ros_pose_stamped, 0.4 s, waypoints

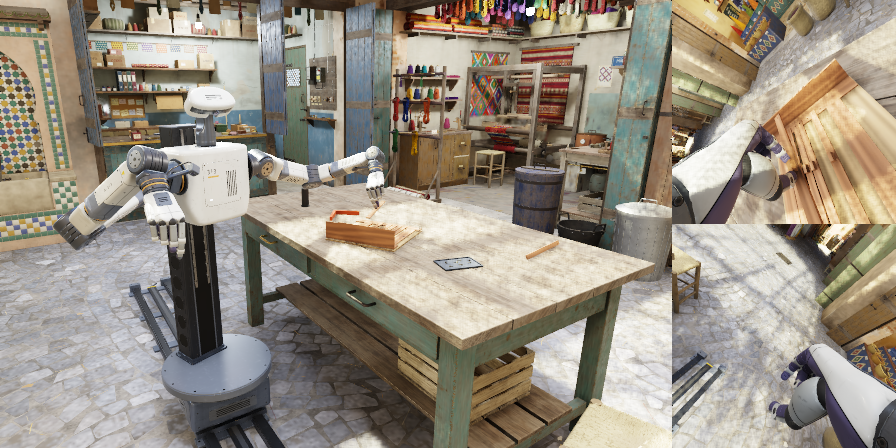R 561 -460 252, 0 0 -100, 97 -26 0, 21, tips 15 22 125, 15 72 125, 7 43 75, -10 40 66, -21 39 59. L 402 584 133, 25 8 -97, -34 94 -1, 6, tips 15 -31 124, 16 -59 126, 7 -45 64, -10 -42 57, -22 -42 52. Base. Camera 1493 -998 609, -61 74 -28, 77 64 -1
right_pose: {position: {x: 0.5611, y: -0.4603, z: 0.2523}, orientation: {x: 0.794, y: 0.608, z: 0.001, w: 0.001}}
right_gripper: {position: 0.0208}
right_thumb: {thumb_x: 0.0147, thumb_y: 0.0220, thumb_z: 0.1246}
right_index: {index_x: 0.0148, index_y: 0.0722, index_z: 0.1253}
right_middle: {middle_x: 0.0067, middle_y: 0.0434, middle_z: 0.0746}
right_ring: {ring_x: -0.0099, ring_y: 0.0400, ring_z: 0.0662}
right_little: {little_x: -0.0210, little_y: 0.0388, little_z: 0.0593}
left_pose: {position: {x: 0.4019, y: 0.5835, z: 0.1332}, orientation: {x: -0.171, y: 0.976, z: 0.020, w: 0.131}}
left_gripper: {position: 0.0061}
left_thumb: {thumb_x: 0.0153, thumb_y: -0.0309, thumb_z: 0.1240}
left_index: {index_x: 0.0156, index_y: -0.0594, index_z: 0.1258}
left_middle: {middle_x: 0.0069, middle_y: -0.0447, middle_z: 0.0641}
left_ring: {ring_x: -0.0102, ring_y: -0.0423, ring_z: 0.0569}
left_little: {little_x: -0.0220, little_y: -0.0418, little_z: 0.0520}
base: {forward: 0.0000, left: 0.0000, turn_left: 0.000}

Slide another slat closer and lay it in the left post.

right_pose: {position: {x: 0.5611, y: -0.4603, z: 0.2523}, orientation: {x: 0.794, y: 0.608, z: 0.003, w: 0.000}}
right_gripper: {position: 0.0207}
right_thumb: {thumb_x: 0.0148, thumb_y: 0.0219, thumb_z: 0.1246}
right_index: {index_x: 0.0148, index_y: 0.0721, index_z: 0.1253}
right_middle: {middle_x: 0.0066, middle_y: 0.0434, middle_z: 0.0747}
right_ring: {ring_x: -0.0099, ring_y: 0.0401, ring_z: 0.0666}
right_little: {little_x: -0.0210, little_y: 0.0389, little_z: 0.0593}
left_pose: {position: {x: 0.4015, y: 0.5689, z: 0.0935}, orientation: {x: -0.086, y: 0.988, z: 0.008, w: 0.132}}
left_gripper: {position: 0.0000}
left_thumb: {thumb_x: 0.0156, thumb_y: -0.0371, thumb_z: 0.1228}
left_index: {index_x: 0.0165, index_y: -0.0515, index_z: 0.1228}
left_middle: {middle_x: 0.0069, middle_y: -0.0447, middle_z: 0.0643}
left_ring: {ring_x: -0.0103, ring_y: -0.0422, ring_z: 0.0567}
left_little: {little_x: -0.0210, little_y: -0.0410, little_z: 0.0515}
base: {forward: 0.0002, left: 0.0000, turn_left: 0.000}
